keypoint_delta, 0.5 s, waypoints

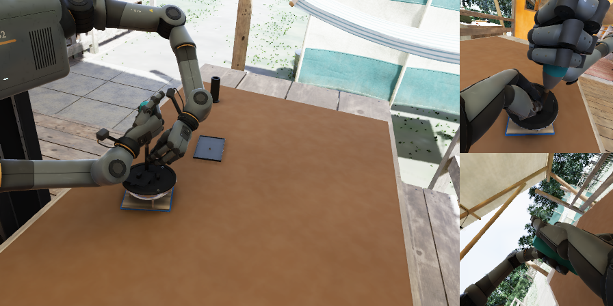R -185 456 916, -27 -34 90, 96 -17 23, 0, tips 68 95 78, 24 36 85, 6 26 71, -12 22 64. L -161 613 870, -71 67 -20, -26 0 97, 0, tips 17 -41 122, 24 -52 124, 6 -45 122, -14 -43 56. Base. Camera 1478, 6 55 83, 99 -10 0

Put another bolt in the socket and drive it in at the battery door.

R502498498497505500497505500t498501501i500498494m500501494r500503494 L497500499499500500499500500t503481492i499513495m500508496r500500500 B500500500
